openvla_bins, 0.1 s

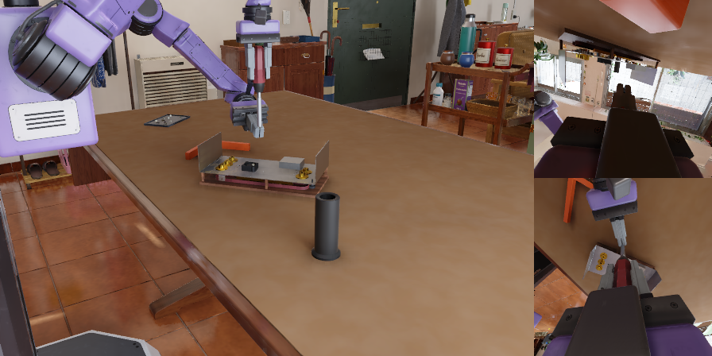R -20 -252 1152, 1 94 34, 96 -11 26, 28. L -22 -120 1215, 28 58 -77, 96 -11 26, 1. Base. Camera 1155, -2 -94 -35

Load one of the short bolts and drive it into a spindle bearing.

128 128 128 128 128 128 0 128 128 128 128 128 128 0 128 128 128
